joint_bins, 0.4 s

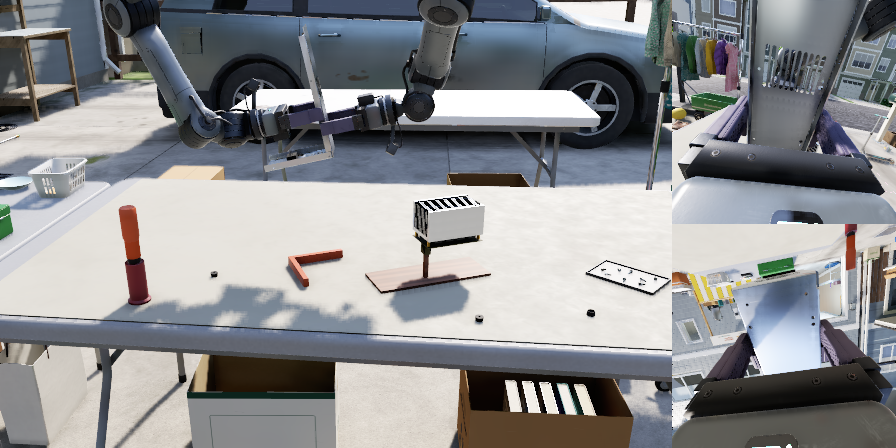R joints 51 -6 -97 29 -55 62 0, 362 149 317, -53 82 -21, -84 -54 0, 94. L joints 16 48 -95 80 62 43 -120, 349 166 348, 56 -80 21, -82 -57 0, 91. Torso joints 730. Base. Camera -823 -770 642, 74 57 -36, 60 -80 -2

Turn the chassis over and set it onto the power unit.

131 117 107 116 141 146 140 255 128 128 128 128 128 128 128 221 128 128 128 128
